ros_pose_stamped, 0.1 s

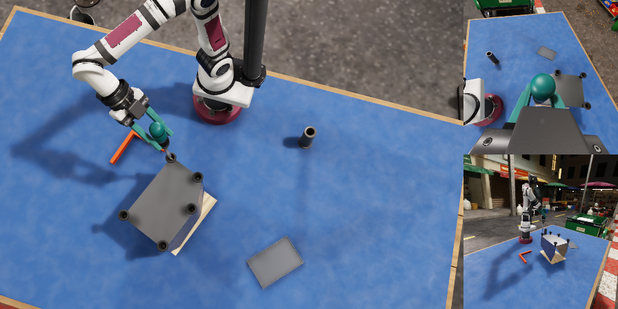R 287 -38 368, 21 60 -77, 95 -32 1, 34. Camera 560 228 1307, -29 -10 -95, -29 96 -1
pose: {position: {x: 0.2871, y: -0.0383, z: 0.3683}, orientation: {x: -0.764, y: -0.549, z: -0.277, w: 0.194}}
gripper: {position: 0.0340}

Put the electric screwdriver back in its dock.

pose: {position: {x: 0.2872, y: -0.0389, z: 0.3709}, orientation: {x: -0.764, y: -0.549, z: -0.278, w: 0.195}}
gripper: {position: 0.0241}
